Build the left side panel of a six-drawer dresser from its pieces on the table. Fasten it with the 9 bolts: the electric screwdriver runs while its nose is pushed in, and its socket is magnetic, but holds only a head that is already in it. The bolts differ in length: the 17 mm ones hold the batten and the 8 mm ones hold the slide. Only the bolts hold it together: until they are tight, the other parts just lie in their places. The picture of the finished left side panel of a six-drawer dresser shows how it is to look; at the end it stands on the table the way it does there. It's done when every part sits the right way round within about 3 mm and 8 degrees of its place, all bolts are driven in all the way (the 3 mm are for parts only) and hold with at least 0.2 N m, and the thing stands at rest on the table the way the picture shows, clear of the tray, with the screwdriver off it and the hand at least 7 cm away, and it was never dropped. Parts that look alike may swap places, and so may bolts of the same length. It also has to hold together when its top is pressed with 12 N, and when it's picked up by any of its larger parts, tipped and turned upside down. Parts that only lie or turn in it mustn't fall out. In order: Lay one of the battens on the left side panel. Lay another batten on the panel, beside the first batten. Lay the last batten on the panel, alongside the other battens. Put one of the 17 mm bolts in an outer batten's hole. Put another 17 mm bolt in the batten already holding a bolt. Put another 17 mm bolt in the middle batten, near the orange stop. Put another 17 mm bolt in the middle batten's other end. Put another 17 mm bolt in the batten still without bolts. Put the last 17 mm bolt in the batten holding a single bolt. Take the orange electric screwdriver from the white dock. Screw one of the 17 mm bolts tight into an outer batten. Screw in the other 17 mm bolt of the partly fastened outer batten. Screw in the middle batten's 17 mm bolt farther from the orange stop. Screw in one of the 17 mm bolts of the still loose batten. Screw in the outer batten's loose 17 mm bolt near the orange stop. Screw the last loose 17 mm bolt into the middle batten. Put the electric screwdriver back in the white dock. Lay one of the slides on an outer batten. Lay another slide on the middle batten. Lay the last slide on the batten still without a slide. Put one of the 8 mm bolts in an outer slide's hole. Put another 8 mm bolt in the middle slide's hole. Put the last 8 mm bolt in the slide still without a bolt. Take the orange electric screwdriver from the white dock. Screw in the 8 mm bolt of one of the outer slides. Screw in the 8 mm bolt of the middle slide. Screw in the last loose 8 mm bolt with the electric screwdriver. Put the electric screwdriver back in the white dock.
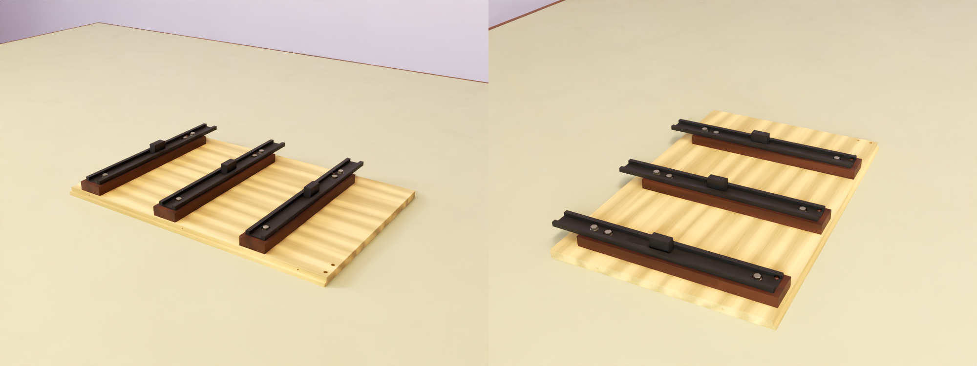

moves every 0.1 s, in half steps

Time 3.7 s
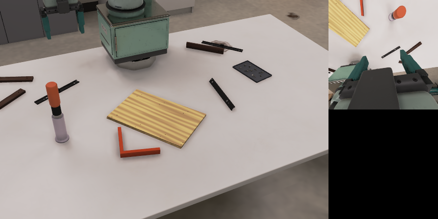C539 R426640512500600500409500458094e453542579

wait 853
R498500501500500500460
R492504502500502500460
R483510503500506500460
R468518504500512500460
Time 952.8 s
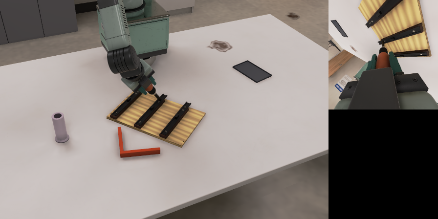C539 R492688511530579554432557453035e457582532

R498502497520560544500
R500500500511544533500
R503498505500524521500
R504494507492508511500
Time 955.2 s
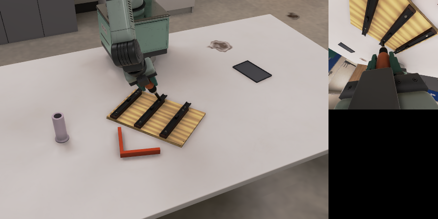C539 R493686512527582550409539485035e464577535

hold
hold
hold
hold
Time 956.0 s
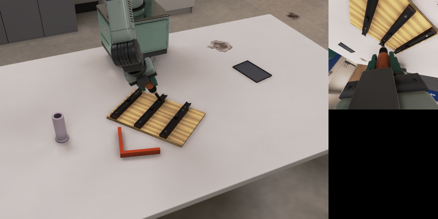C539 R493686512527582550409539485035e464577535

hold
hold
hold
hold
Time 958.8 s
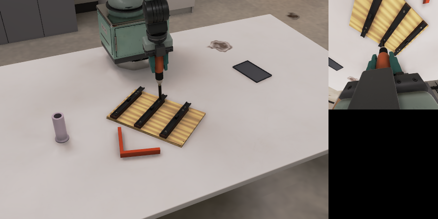C539 R501679527504600508404506474035e480552560

R515494526480500509500
R508496514487500505500
R504498507493500504500
hold
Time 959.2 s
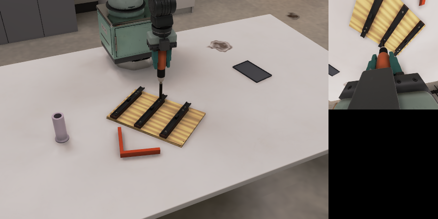C539 R503679531500600500404500474035e486549567

hold
hold
hold
hold
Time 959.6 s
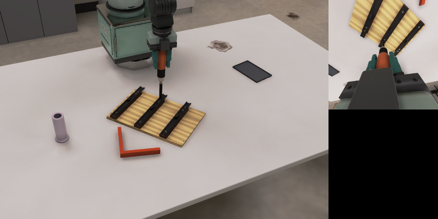C539 R503679531500600500404500474035e486549567

hold
hold
hold
hold
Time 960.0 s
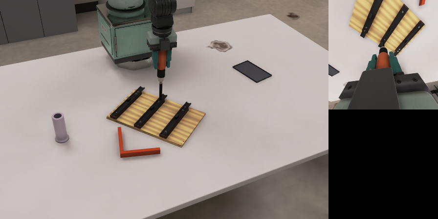C539 R503679531500600500404500474035e486549567

hold
hold
hold
hold
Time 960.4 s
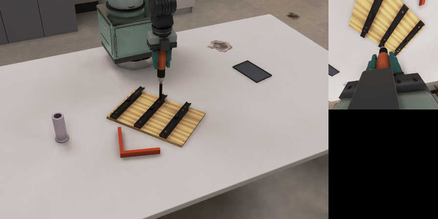C539 R503679531500600500404500474035e486549567

hold
hold
hold
hold
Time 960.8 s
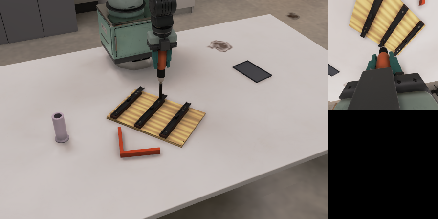C539 R503679531500600500404500474035e486549567

hold
hold
hold
hold
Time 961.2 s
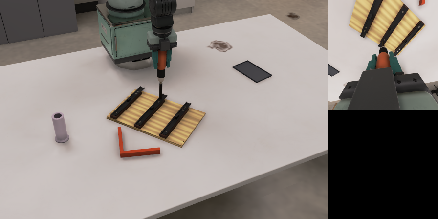C539 R503679531500600500404500474035e486549567

hold
hold
hold
hold
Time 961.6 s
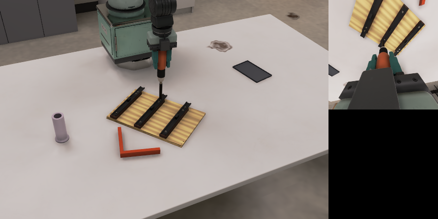C539 R503679531500600500404500474035e486549567

hold
hold
hold
hold
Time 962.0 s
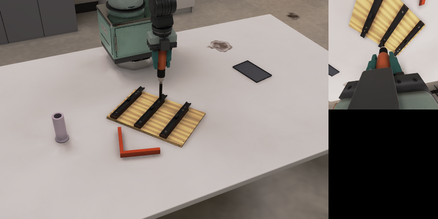C539 R503679531500600500404500474035e486549567

hold
hold
hold
hold
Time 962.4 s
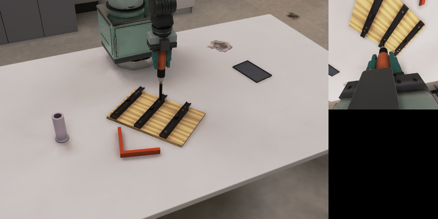C539 R503679531500600500404500474035e486549567

hold
hold
hold
hold
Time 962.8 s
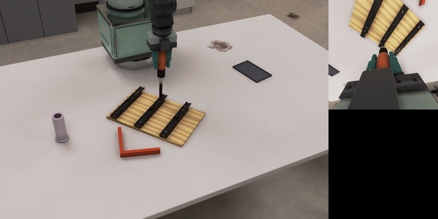C539 R503679531500600500404500474035e486549567

hold
hold
hold
hold
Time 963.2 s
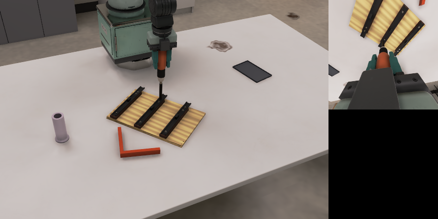C539 R503679531500600500404500474035e486549567

hold
hold
hold
hold
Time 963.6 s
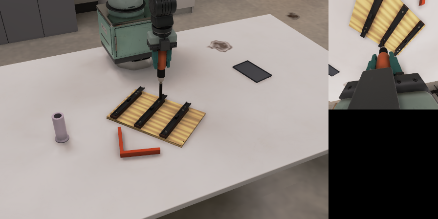C539 R503679531500600500404500474035e486549567

R502500499
R502504499
R500506500
R501508502
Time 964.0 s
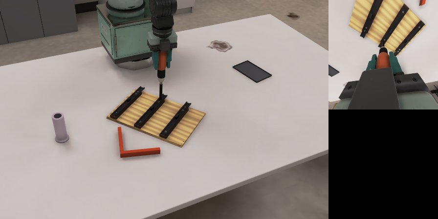C539 R503680531500600500404500474035e486550567

R501508502
hold
hold
R501506502
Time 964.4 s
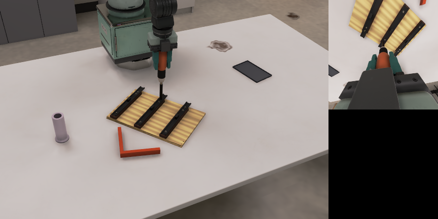C539 R503680531500600499404500474035e487550567

hold
R499506503
R498506501
R498506501
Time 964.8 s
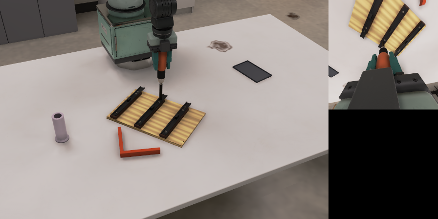C539 R503681531500600499404500473035e487550567

R498506501
R499506498
R501506497
hold
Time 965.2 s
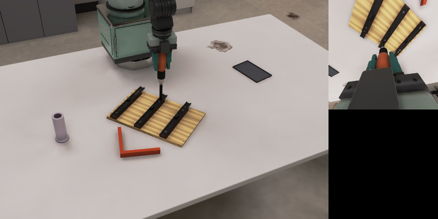C539 R503681531500600500404500473035e486550566

R503508501
hold
R501506502
R499506503
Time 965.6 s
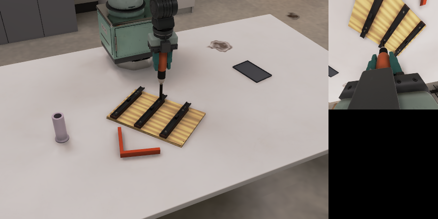C539 R503681531500600500404500473035e487550566

hold
R498508501
hold
hold
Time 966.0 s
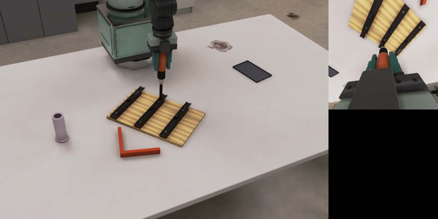C539 R503681531500600500404500474035e487550566

hold
hold
hold
R501508502
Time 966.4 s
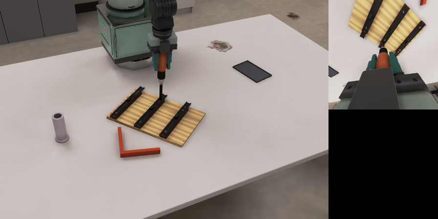C539 R503681531500600500404500474035e487550566

hold
hold
R498508501
hold
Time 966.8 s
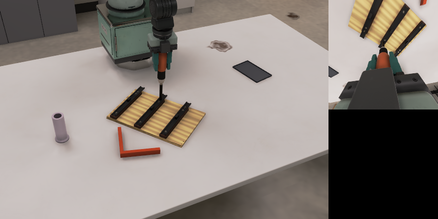C539 R503681531500600500404500474035e487551566

hold
hold
hold
hold
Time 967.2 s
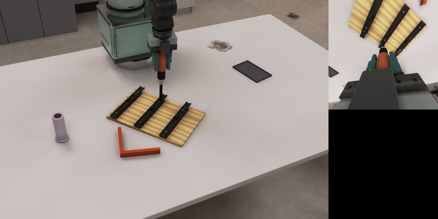C539 R503681531500600500404500474035e487551566

hold
R501508502
hold
hold
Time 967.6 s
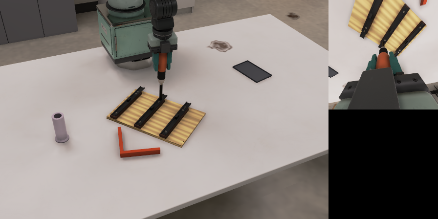C539 R503681531500600500404500473035e487551566

R498508501
hold
hold
hold
